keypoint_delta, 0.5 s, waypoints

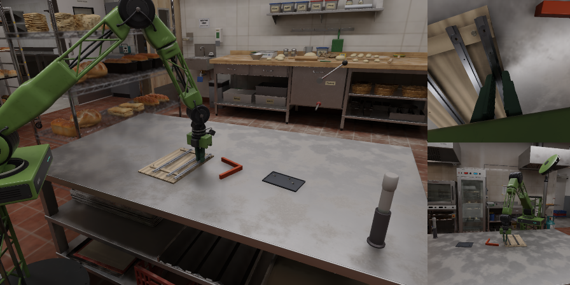R -79 590 1209, 0 100 1, 84 0 -54, 14. Base. Camera 601, -1 38 93, 100 3 0

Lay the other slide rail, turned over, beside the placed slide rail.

R501499500486500508511501492 B500500500
